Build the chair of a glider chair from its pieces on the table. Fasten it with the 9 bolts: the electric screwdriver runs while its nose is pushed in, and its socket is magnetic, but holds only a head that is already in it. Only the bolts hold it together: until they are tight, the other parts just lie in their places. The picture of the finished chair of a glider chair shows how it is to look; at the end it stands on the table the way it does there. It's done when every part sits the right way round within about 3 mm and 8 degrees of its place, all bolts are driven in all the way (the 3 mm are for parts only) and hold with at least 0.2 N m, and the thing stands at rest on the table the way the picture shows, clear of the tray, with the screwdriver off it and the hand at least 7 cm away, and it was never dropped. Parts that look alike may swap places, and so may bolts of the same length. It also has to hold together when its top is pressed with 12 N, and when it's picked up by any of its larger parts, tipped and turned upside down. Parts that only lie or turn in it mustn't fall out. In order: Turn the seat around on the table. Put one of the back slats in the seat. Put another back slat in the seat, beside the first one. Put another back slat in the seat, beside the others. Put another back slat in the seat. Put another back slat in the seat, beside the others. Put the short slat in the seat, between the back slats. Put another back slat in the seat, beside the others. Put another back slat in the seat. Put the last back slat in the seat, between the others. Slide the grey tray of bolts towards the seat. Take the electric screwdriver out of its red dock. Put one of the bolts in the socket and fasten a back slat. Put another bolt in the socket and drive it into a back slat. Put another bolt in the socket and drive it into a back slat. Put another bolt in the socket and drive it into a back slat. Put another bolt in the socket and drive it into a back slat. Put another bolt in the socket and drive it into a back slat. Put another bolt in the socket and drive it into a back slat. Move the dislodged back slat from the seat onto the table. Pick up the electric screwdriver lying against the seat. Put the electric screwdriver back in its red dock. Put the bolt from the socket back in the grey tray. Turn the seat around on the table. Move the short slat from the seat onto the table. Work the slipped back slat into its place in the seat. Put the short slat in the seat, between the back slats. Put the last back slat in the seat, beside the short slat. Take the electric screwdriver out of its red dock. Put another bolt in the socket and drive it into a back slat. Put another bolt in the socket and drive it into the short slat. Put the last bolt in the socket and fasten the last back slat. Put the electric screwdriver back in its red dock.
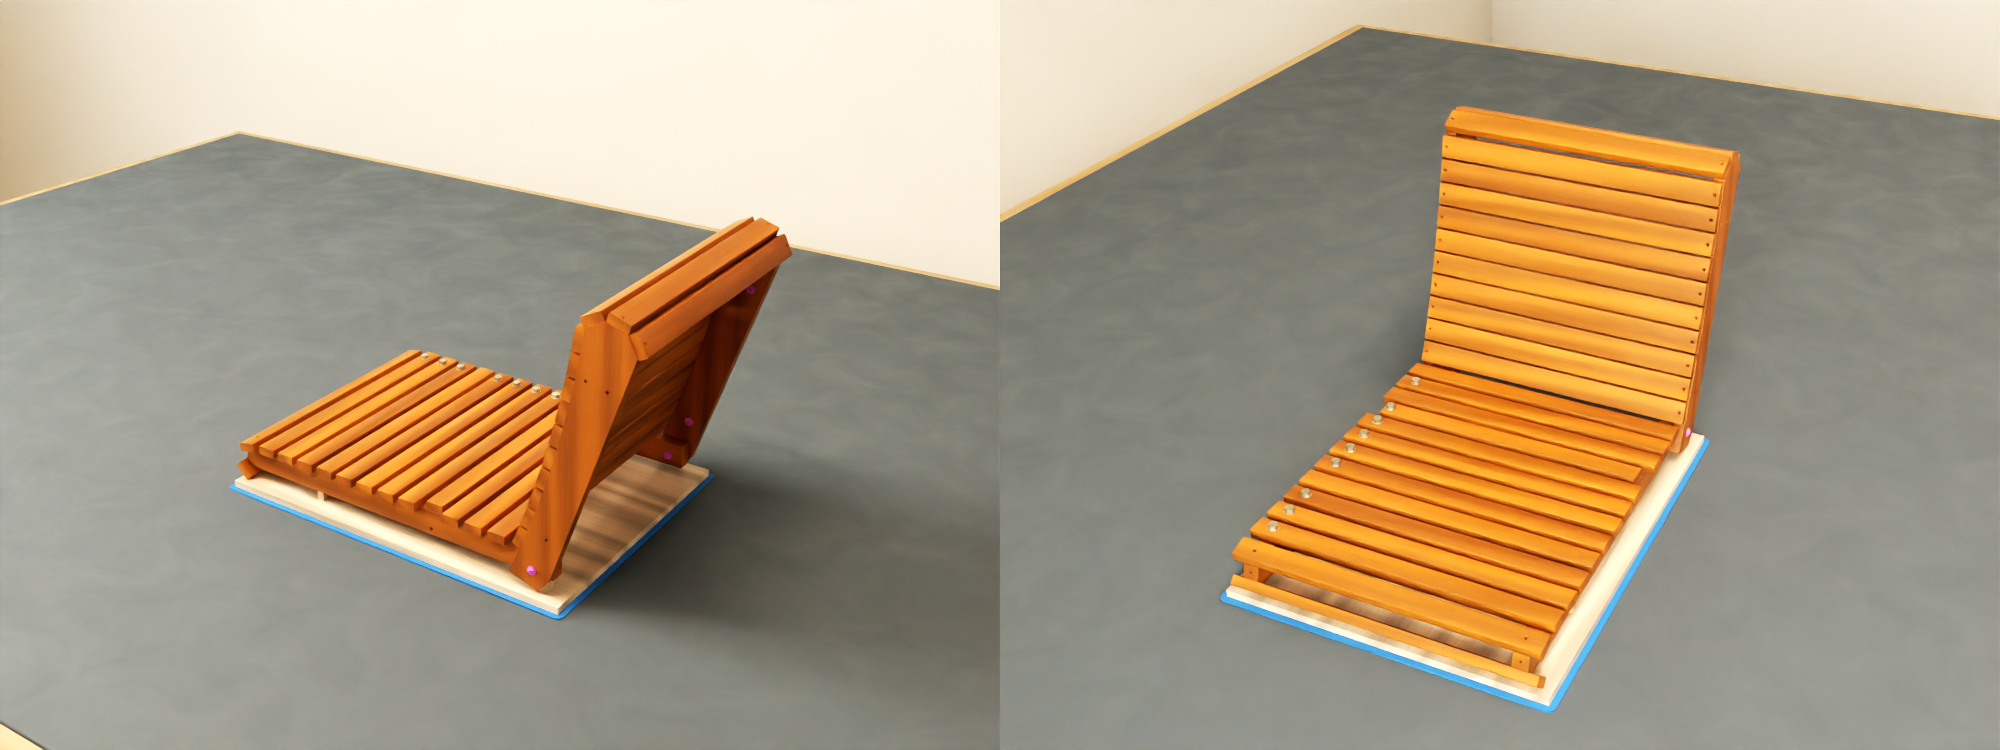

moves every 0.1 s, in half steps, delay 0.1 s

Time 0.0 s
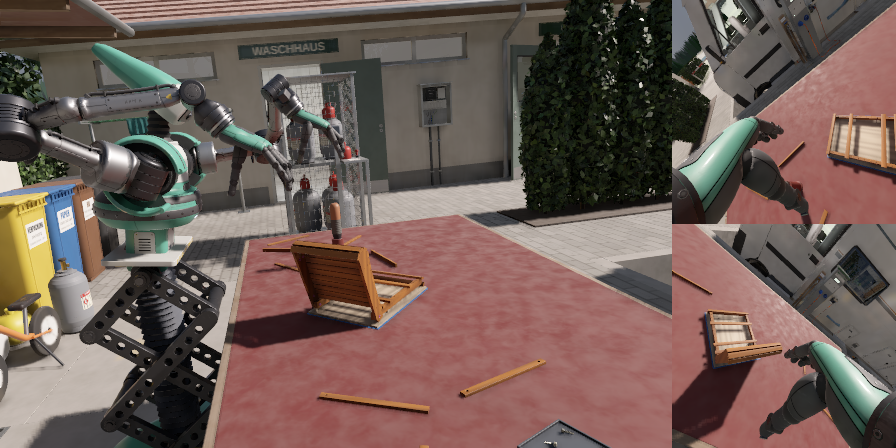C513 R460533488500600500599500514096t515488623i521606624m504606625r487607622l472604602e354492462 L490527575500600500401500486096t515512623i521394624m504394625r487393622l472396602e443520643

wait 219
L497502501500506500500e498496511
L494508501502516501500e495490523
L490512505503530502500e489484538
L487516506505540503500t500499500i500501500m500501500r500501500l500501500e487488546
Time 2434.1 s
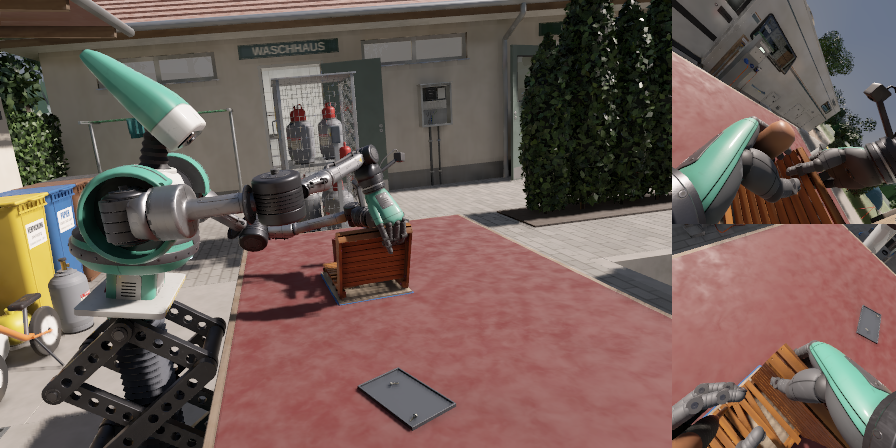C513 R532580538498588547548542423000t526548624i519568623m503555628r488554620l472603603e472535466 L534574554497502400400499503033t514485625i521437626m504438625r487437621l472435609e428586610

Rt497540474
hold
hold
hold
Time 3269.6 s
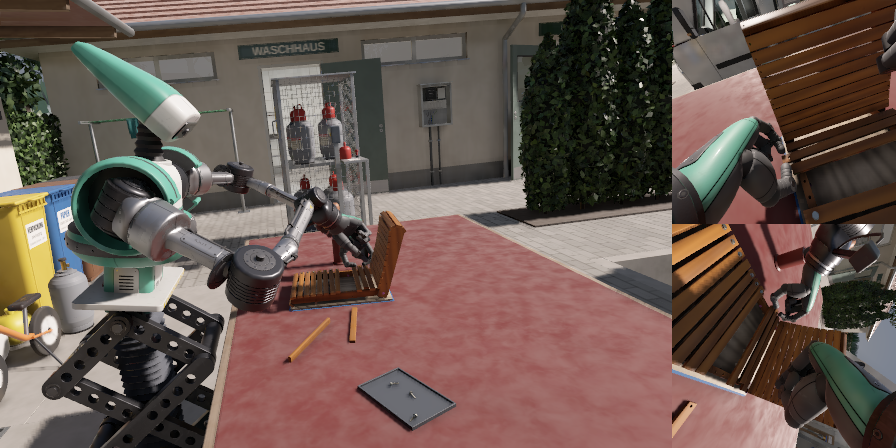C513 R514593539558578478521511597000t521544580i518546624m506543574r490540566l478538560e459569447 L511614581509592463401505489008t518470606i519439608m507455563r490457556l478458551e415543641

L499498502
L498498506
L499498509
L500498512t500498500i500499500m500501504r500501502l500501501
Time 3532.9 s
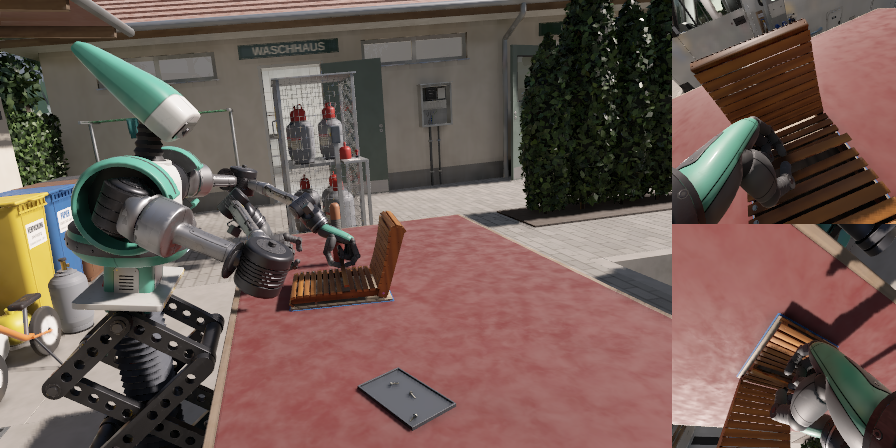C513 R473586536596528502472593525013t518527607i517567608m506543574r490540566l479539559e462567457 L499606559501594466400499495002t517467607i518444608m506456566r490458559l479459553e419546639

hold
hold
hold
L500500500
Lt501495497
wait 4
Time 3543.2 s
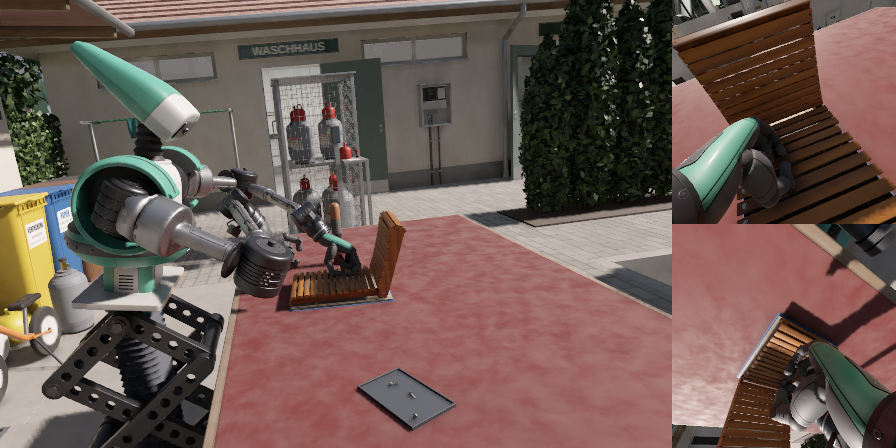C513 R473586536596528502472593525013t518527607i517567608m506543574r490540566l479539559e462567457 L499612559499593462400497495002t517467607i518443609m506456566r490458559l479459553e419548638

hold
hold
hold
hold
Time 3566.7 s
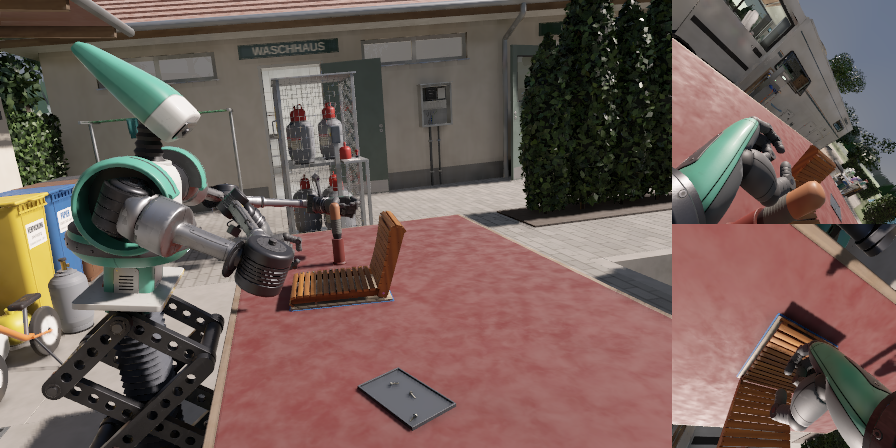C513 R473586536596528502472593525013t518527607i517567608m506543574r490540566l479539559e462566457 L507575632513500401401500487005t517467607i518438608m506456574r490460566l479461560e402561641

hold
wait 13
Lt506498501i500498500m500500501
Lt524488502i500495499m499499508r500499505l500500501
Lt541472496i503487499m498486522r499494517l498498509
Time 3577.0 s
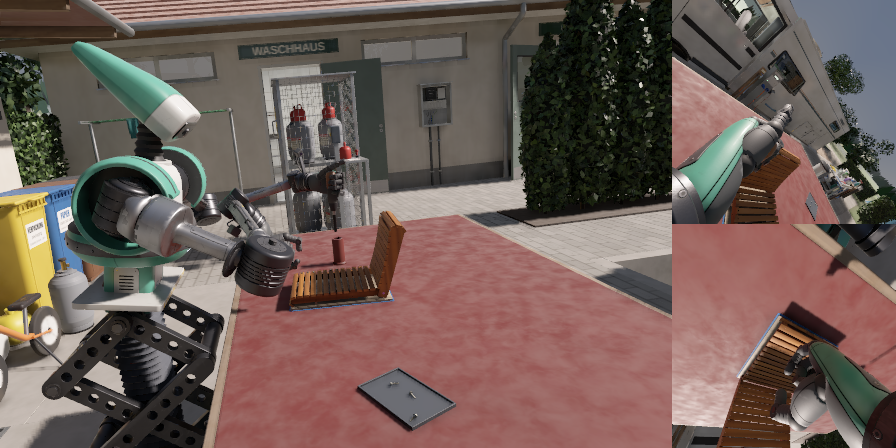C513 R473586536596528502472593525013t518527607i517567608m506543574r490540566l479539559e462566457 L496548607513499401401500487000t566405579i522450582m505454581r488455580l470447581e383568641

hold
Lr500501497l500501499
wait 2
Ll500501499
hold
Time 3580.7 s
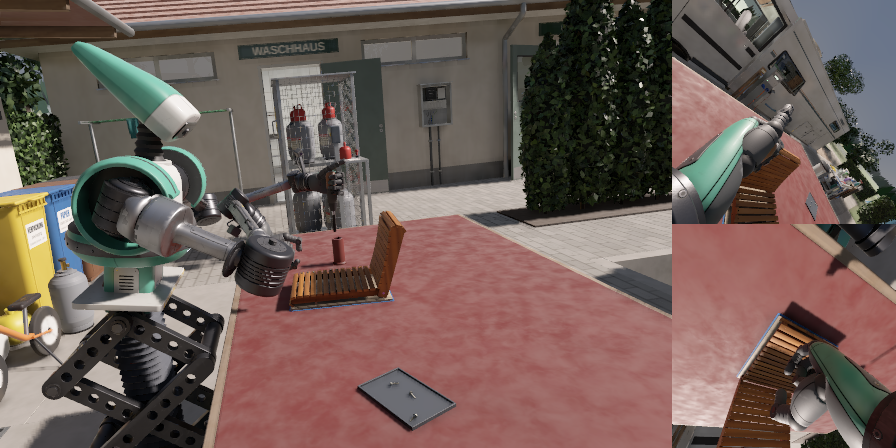C513 R473586536596528502472593525013t518527607i517567608m506543574r490540566l479539559e462566457 L496548607513499401401500487000t567405579i522451581m505454580r488456579l471449580e383568641

R508504484508512505500 L500490500
R517506470516522508500 L500488500
R525510462523530513500 L500486500
R533510450528536516500 L498484499
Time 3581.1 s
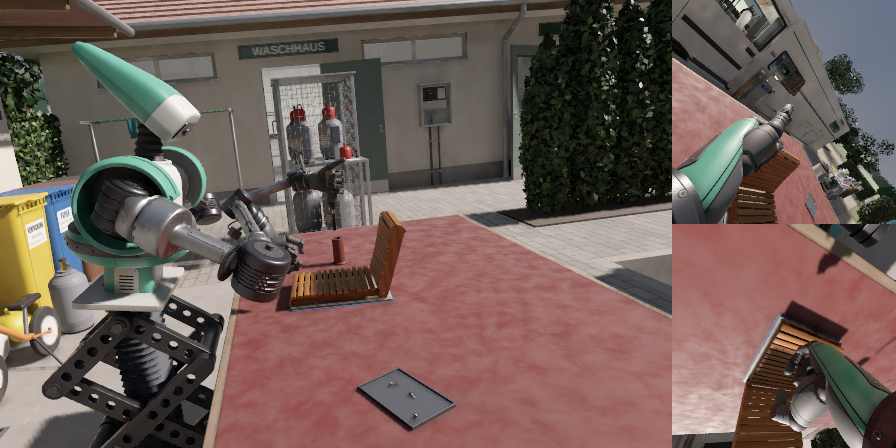C513 R476587532594532494471589534013t518527607i517567608m506543574r490540566l479539559e461567454 L496547607513499401401500487000t567405579i522451581m505454580r488456579l471449580e384568641

R538512439532544521500 L498482499
R542514432533548522500 L498484499500498500500
R543516430533550522500t500501500i500499500 L500484500
R545514431536550521500t500505500i501495500 L500486500
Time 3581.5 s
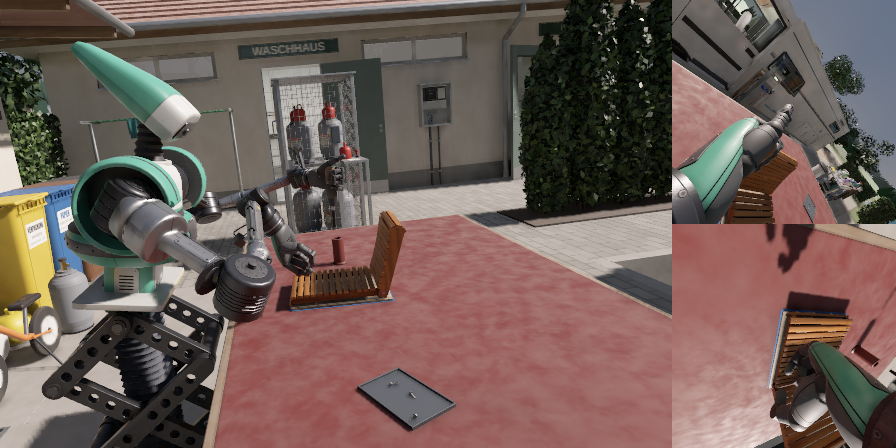C513 R483591519584549476474575561013t518527607i517567608m506543574r490540566l479539559e455570441 L496544607514499401401500486000t567405579i522451581m505454580r488456579l471449580e384567642

R545514431536550521500 L500488500
R546514430536550521500i501495500 L498490499
R545514427535550520500t500502500i500495500 L498490499
R545514427536550521500
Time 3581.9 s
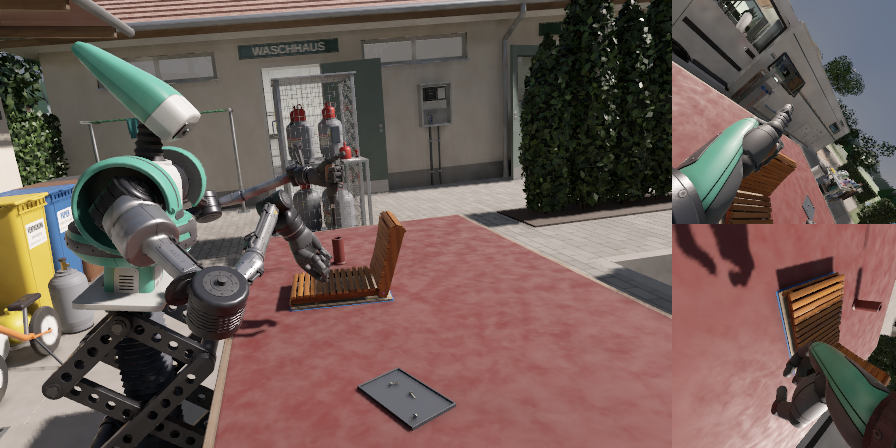C513 R491595504564568464490553584005t518532607i518561608m506543574r490540566l479539559e446571427 L496542607514499401401500486000t567405579i522451581m505454580r488456579l471449580e384566642

R545514427536548521500t500502500 L500496500
R548514426535548523500t500503500
R548514426535550523500t500499499i500498499 Lr500501497
R547516425535550523500t500501498i501496498m500500498r500500498l500500499
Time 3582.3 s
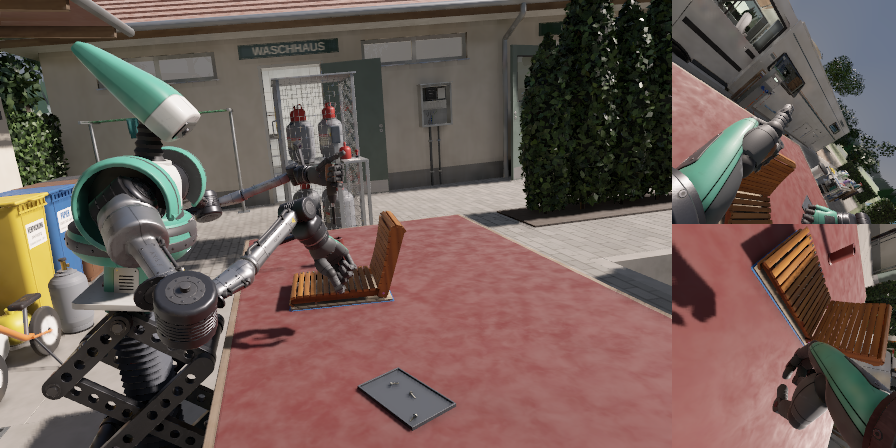C513 R501599488537587467518529594001t518535607i518558608m506543574r490540566l479539559e436568414 L496542607514499401401500486000t567405579i522451581m505454580r488456579l471449580e384566642

R545516424535550520500t500502498i501495498m500500497r500500497l500500497
R546516423535550520500m500500497r500500497l501500497 Lr500501496
R546518423536550521500t500503499m500500497r500500497
R544518421536550521500t500500502i499504502m500500502r500500502l500500502 Lm500500496
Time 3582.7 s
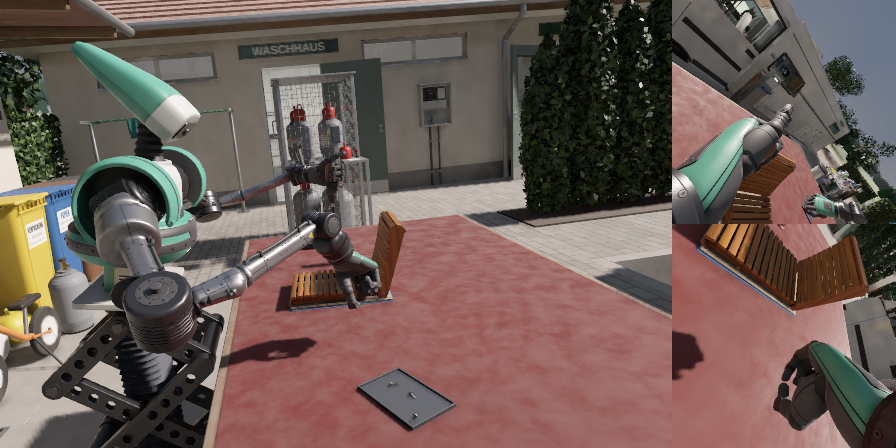C513 R508602475516596478544513589000t518536605i519554606m506543571r490540563l479539557e430566410 L496542607514499401401500486000t567405579i522451581m505454580r488457579l471449580e384566642

R544518421533550522500m500500502r500500502l500500502
R542516425532548521500
R540516428532544521500m500500502r500500502l500500501
R536516435530540517500
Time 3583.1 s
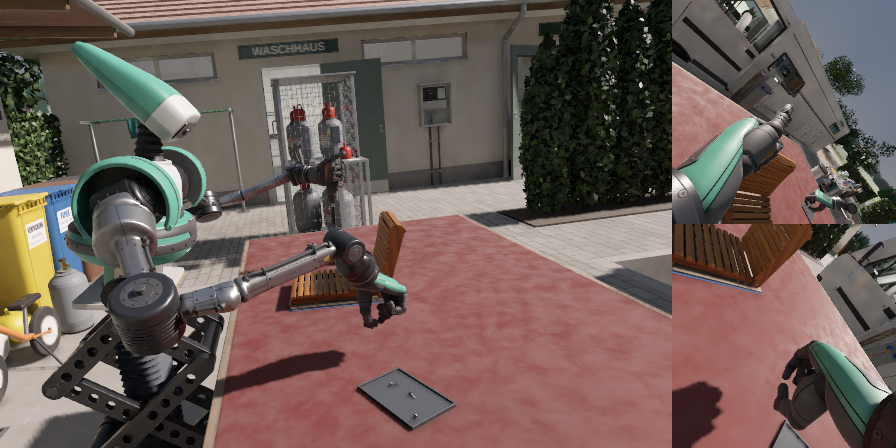C513 R516606461497600500570502571000t518536607i518558608m507543573r490540565l479539559e427565407 L496542607514499401401500486000t567405579i522451581m505454580r488457579l471449580e384566642

R533516443526536515500
R526514453520532513500
R520510458517526511500
R515508467513522509500
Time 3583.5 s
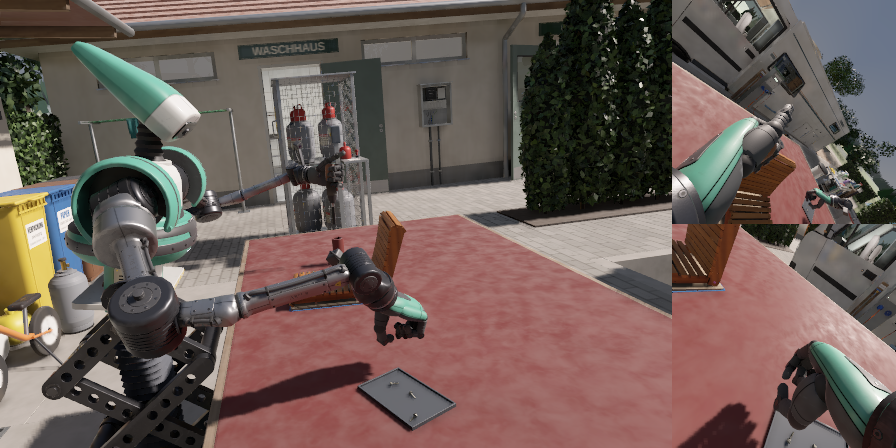C513 R522609450489597520585500552000t518536607i518558608m507543574r490540566l479539559e426567408 L496542607514499401401500486000t567405579i522451581m505454580r488457579l471449580e384566642

R510506473512516508500
R508504484507510504500
hold
R501500498500502500500
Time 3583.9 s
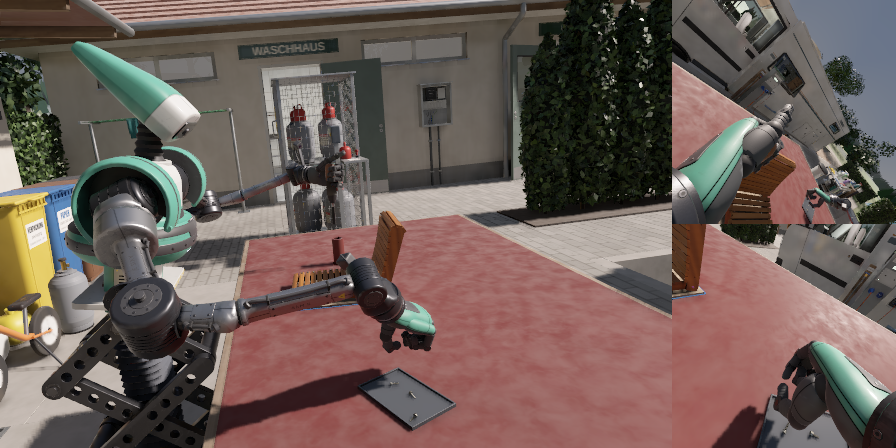C513 R524610446487595528590500544000t518536607i518558608m507543574r490540566l479539559e427568409 L496542607514499401401500486000t567405579i522451581m505454580r488457579l471449580e384566642

hold
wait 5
B500494500
B500481500
B500465500
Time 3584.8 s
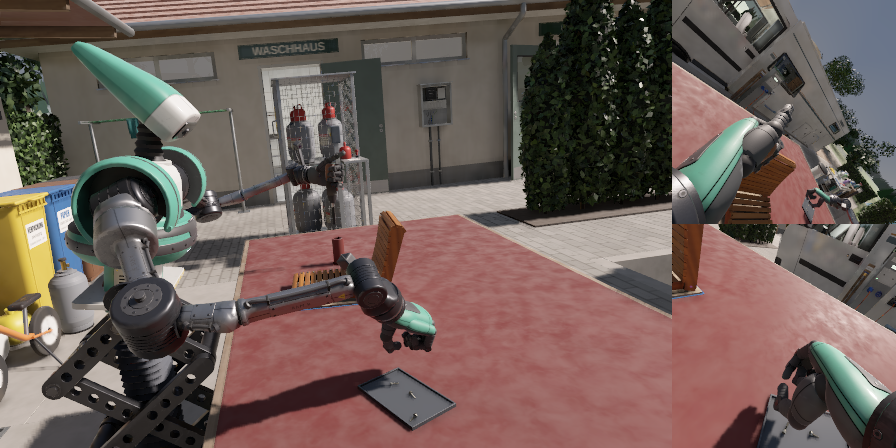C513 R524610446487595527590500543000t518536607i518558608m507543574r490540566l479539559e427568408 L496542607514499401401500486000t567405579i522451581m505454580r488457579l471449580e384566642

R499504490 B499455500
L500492486 B499451500
B499454500
B500464501
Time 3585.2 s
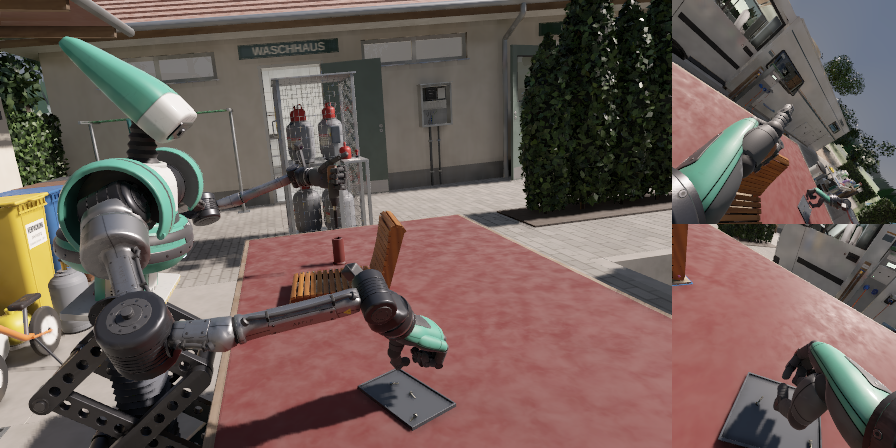C513 R526610429487595528590500543000t518536607i518558608m507543574r490540566l479539559e428567392 L498542590514499401401500486000t567405579i522451581m505454580r488457579l471449580e386566626

B500480501
hold
hold
hold
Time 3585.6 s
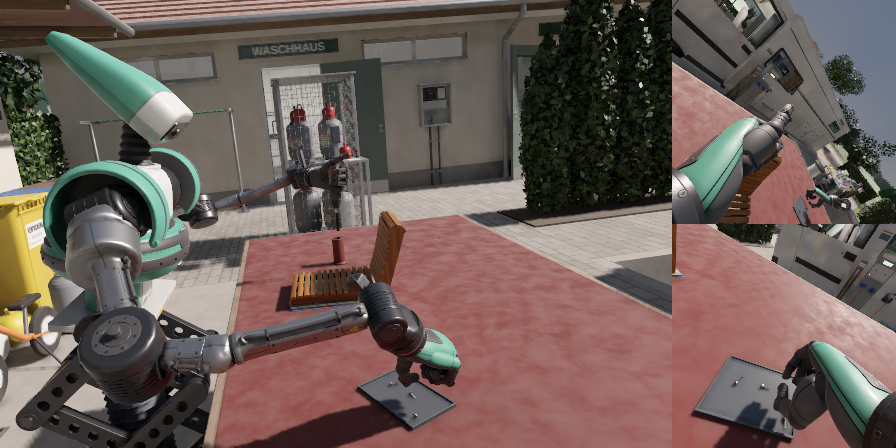C513 R527610419487595528590500543000t518536607i518558608m507543574r490540566l479539559e430568382 L499542580514499401401500486000t567405579i522451581m505454580r488457579l471449580e387566616

hold
hold
hold
hold
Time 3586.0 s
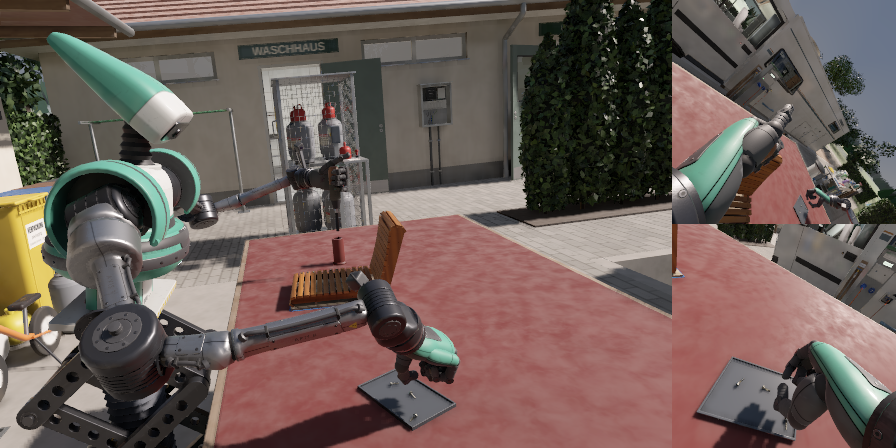C513 R527610420487595528590500543000t518536607i518558608m507543574r490540566l479539559e430567382 L499542581514499401401500486000t567405579i522451581m505454580r488457579l471449580e387565616

hold
hold
hold
hold
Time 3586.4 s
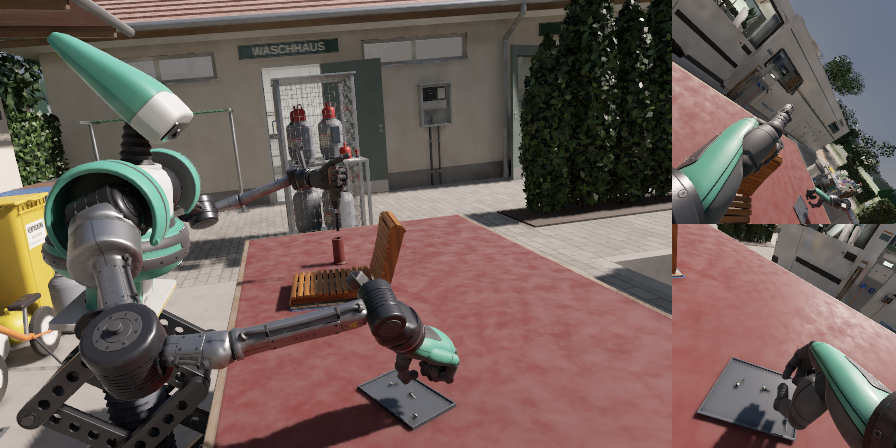C513 R527610420487595528590500543000t518536607i518558608m507543574r490540566l479539559e430567382 L499542581514499401401500486000t567405579i522451581m505454580r488457579l471449580e387565616

hold
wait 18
R498500499
R498508496
R498518492
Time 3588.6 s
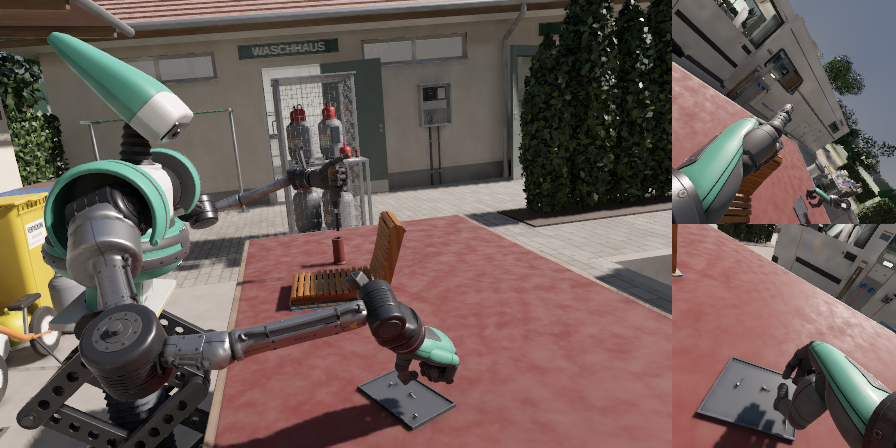C513 R527610420487595528590500543000t518536607i518558608m507543574r490540566l479539559e430567382 L499542581514499401401500486000t567405579i522451581m505454580r488457579l471449580e387565616

R500524493502502501500
R499522497
R500514500501500498500
hold
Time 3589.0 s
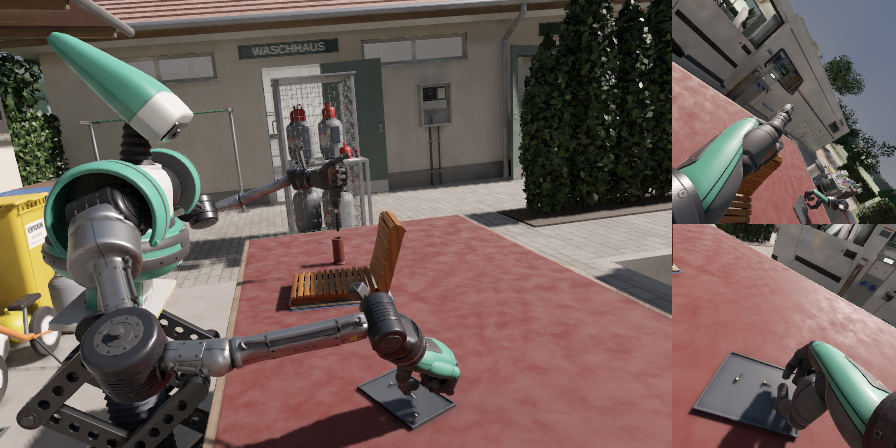C513 R527615419486595528591500543000t518536607i518558608m507543574r490540566l479539559e430569383 L499542581514499401401500486000t567405579i522451581m505454580r488457579l471449580e387565616

R498500499
hold
hold
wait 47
R497502505
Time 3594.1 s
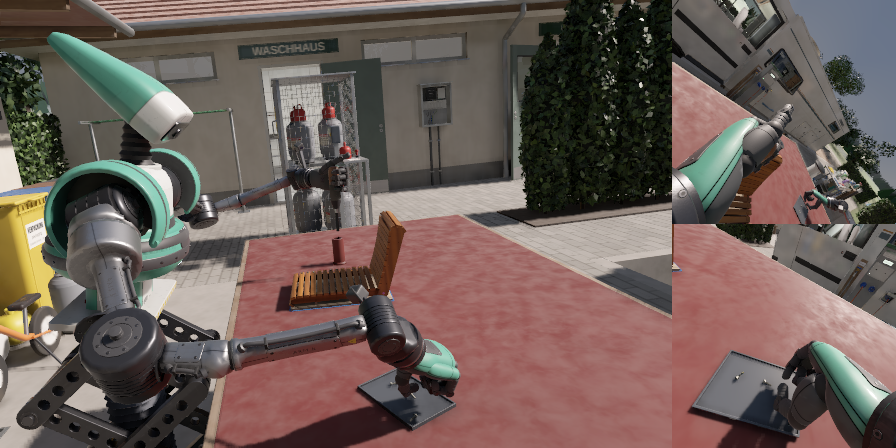C513 R527615419487595528590499543000t518536607i518558608m507543574r490540566l479539559e429569383 L499542581514499401401500486000t567405579i522451581m505454580r488457579l471449580e387565616

R495506511500498500500
R493508514500496500500
R493508514500496500500
R493512514
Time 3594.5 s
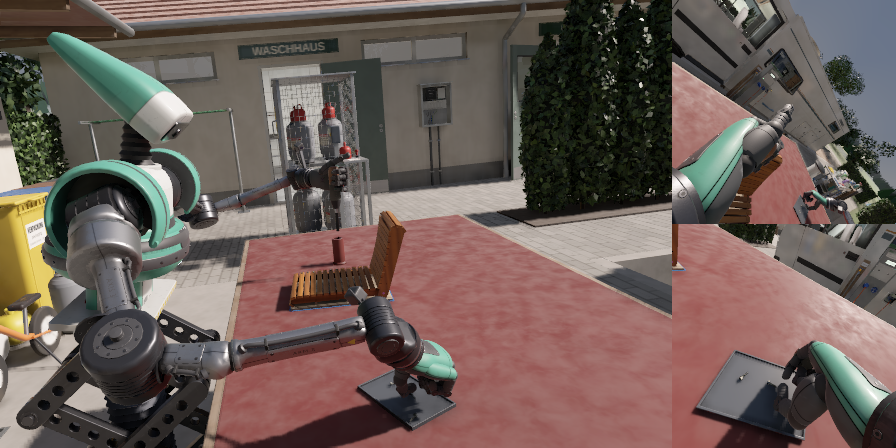C513 R526616421487595528590499544000t518536607i518558608m507543574r490540566l479539559e429570383 L499542581514499401401500486000t567405579i522451581m505454580r488457579l471449580e387565616

R493516514
R496516509
R498512503
hold
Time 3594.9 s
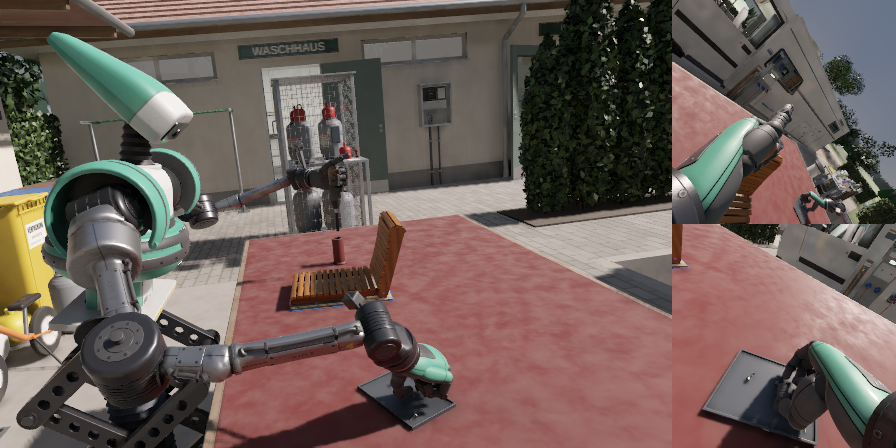C513 R525619424486595528589500545000t518536607i518558608m507543574r490540566l479539559e429571384 L499542581514499401401500486000t567405579i522451581m505454580r488457579l471449580e387565616

hold
R501500498
hold
hold
hold
